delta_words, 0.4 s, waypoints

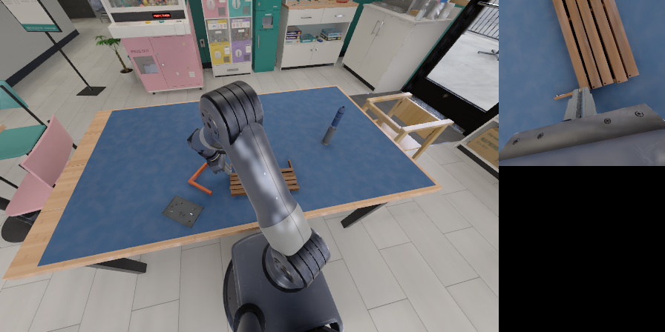R -96 640 451, 39 92 4, 7 1 -100, 6. Base. Camera 687, 0 80 60, 100 0 0

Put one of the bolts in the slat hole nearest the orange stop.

R down 4 near 1 tipaway 0 close 1 B500500500
